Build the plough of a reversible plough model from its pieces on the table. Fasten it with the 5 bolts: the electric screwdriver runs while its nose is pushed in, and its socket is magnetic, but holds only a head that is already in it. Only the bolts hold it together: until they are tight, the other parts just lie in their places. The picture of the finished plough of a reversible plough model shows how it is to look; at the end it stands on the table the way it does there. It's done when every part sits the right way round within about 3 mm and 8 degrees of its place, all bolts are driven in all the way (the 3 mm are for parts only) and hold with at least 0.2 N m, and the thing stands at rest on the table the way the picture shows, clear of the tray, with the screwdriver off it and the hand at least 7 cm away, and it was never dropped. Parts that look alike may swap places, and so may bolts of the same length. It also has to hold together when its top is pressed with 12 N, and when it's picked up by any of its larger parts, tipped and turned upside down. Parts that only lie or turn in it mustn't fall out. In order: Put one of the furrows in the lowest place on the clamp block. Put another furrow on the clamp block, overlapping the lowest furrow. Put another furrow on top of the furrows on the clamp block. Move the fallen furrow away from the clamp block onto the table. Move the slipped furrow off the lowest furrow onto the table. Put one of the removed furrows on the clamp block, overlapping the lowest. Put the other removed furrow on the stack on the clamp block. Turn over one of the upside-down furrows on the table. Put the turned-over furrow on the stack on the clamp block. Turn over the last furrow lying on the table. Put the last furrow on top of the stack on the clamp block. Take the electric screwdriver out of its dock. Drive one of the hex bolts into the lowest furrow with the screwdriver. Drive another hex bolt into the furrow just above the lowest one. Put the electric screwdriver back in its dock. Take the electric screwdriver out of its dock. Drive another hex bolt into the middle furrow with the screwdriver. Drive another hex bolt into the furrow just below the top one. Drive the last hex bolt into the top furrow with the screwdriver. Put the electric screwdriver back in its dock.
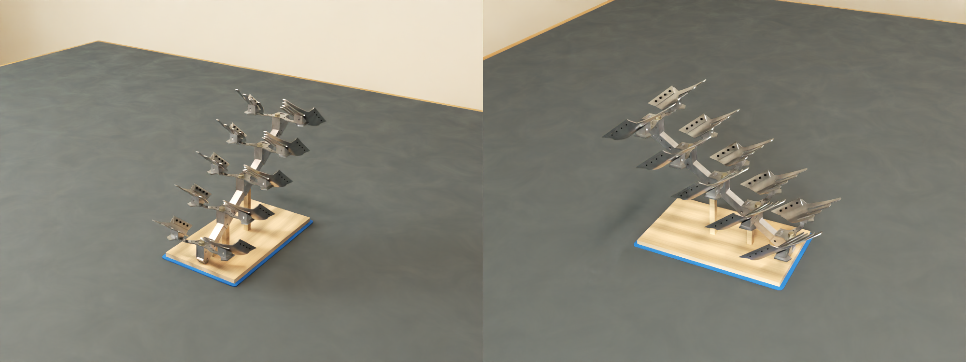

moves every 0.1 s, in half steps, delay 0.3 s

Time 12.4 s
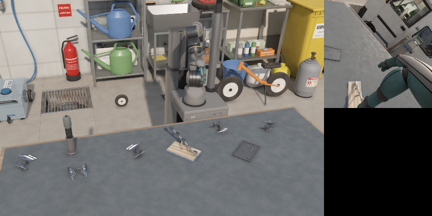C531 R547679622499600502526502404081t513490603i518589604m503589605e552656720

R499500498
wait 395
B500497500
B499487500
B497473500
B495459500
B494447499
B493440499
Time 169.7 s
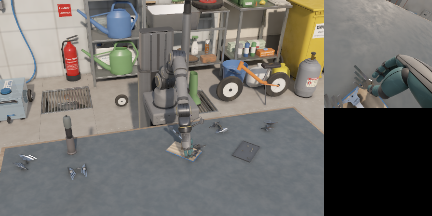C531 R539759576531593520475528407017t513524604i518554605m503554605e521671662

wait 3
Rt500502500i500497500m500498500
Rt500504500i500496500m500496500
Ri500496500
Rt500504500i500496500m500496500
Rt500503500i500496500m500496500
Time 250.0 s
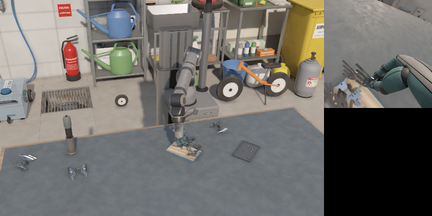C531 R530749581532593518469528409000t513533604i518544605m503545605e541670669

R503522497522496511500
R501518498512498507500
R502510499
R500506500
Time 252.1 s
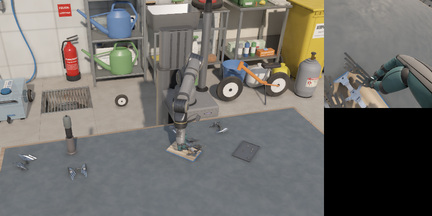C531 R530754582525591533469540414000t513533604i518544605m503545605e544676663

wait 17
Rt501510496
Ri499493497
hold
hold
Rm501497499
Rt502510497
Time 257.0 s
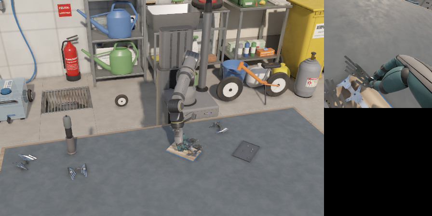C531 R531755581538589524472536411000t513533604i518544605m504545605e539673665

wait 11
Rt501510496
hold
hold
hold
hold
hold
Ri500494498
hold
hold
hold
hold
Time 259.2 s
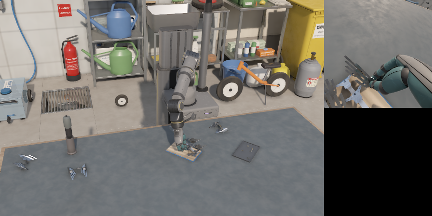C531 R531755581538589524472536411000t513533604i518544605m504545605e539673665

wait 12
Rt502510496
hold
Rt502510497
hold
hold
hold
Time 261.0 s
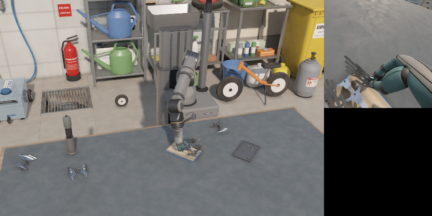C531 R531755581538589524472536411000t514533604i519544606m504545605e539673665

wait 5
Ri498493497
hold
hold
hold
hold
Ri500493497
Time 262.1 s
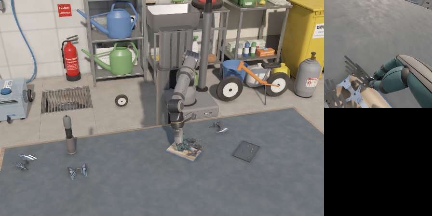C531 R531755581538589524472536411000t514533604i517544605m504545605e539673665

hold
hold
hold
hold
hold
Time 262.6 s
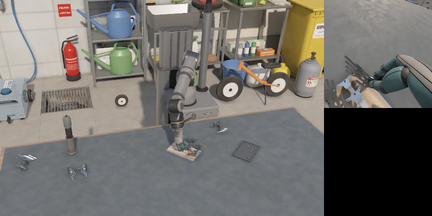C531 R531755581538589524472536411000t514533604i518544605m504545605e539673665

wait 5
Ri500494497
Rt501510496
hold
Ri499494498m500496498
hold
hold
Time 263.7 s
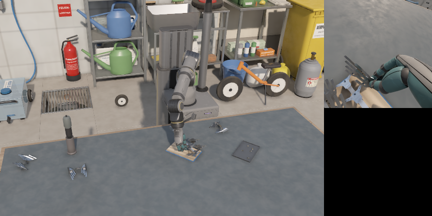C531 R531755581538589524472536411000t514533604i518544605m504545605e539673665

hold
hold
hold
hold
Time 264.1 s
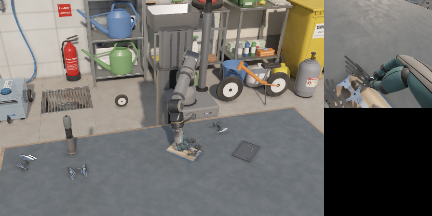C531 R531755582538589524472536411000t513533604i518544605m504545605e539673665

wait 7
Rt501507498i499496498m500498499
Rt500502500i500499500m500499500
Rt500499500i500501500m500501500
Rt500499500i500501500m500502500
Rt500498500i500502500m500502500
Rt500498500i500503500m500503500
Rt500494500i500508500m500506500
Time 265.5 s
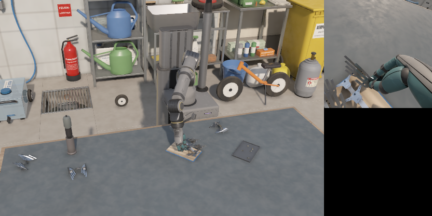C531 R531755581538589524472536411000t513532605i518545606m503546605e539673665

Rm500506500
hold
Rt500498500
hold
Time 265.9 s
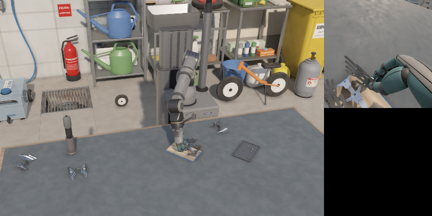C531 R531755581538589524472536411007t513529605i518548605m503550605e539673665

Rt500499500
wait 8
R500498500
R496492499
R493482496
R486468494
R483458490
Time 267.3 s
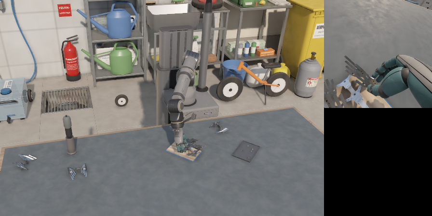C531 R531755581538589524472536411016t513525605i518554605m503554605e539673665

R483458490
R485466492
hold
hold
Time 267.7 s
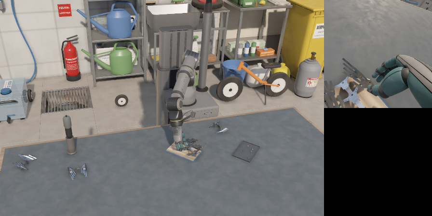C531 R529751581538589524472536411016t513525605i518554605m503554605e539673665

hold
hold
R500498500
hold
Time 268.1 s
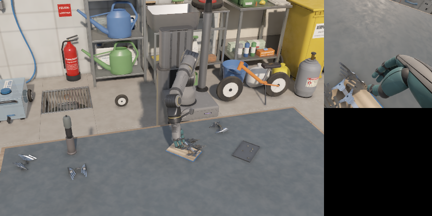C531 R527747580538589524472536411016t513525605i518554605m503554605e538673665

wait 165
R500496500
R498486501
R498468501
R499442498
R499424498
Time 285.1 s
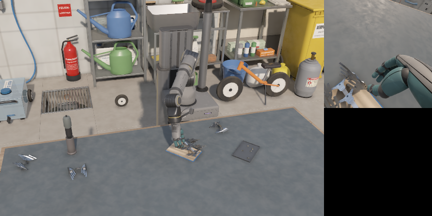C531 R527746580538589524472536411016t513525605i518554605m503554605e538673665

R499412498
R500416500
R500432500
R500454500
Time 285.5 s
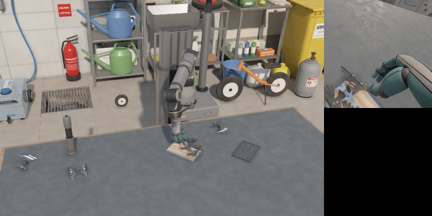C531 R527738580538589524472536411016t513525605i518554605m503554605e538672667

hold
R500488500
hold
hold
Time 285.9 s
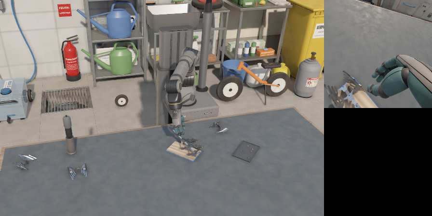C531 R527727580538589524472536411016t513525605i518554605m503554605e538670668

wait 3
B500498500
B501493500
B501485500
B502477500
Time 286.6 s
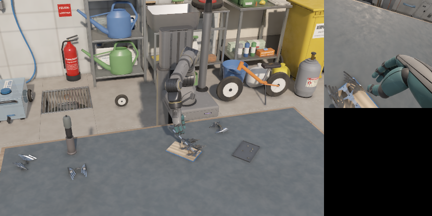C531 R527726580538589524472536411016t513525605i518554605m503554605e538670668

B503469500
B503461500
B504454500
B504447500
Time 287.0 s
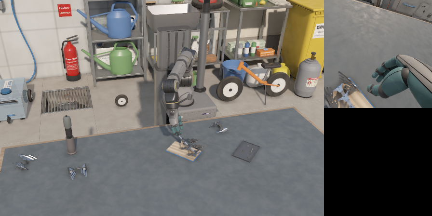C531 R523726578538589524472536411016t513525605i518554605m503554605e533670667

B505442500
B505437500
B506433501
B506429501
